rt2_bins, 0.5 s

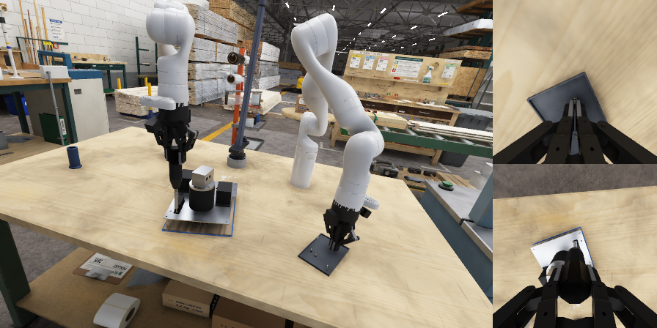R 552 -16 242, -2 1 -100, -7 -100 -1, 34. L 467 466 28, 0 0 -100, 78 62 0, 2. Camera 1110 328 501, -89 -22 -39, -28 95 10

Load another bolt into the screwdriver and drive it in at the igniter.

0 126 127 128 127 128 128 183 128 128 128 128 128 128 255
